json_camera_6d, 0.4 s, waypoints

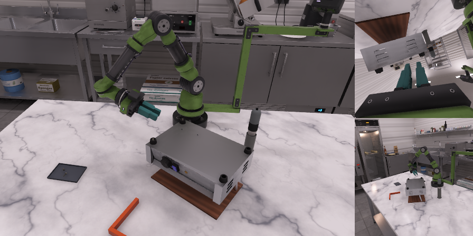R -80 -13 907, 89 45 -6, 37 -64 68, 16. Camera 666, 2 -85 -53
{"arm": {"position": [-0.080, -0.013, 0.907], "rotation": [-0.272, 0.623, 0.734, 0.368, -0.637, 0.677], "gripper": 0.016}}

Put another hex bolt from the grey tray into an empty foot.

{"arm": {"position": [-0.194, 0.046, 0.905], "rotation": [-0.455, 0.289, 0.842, 0.601, -0.597, 0.531], "gripper": 0.013}}
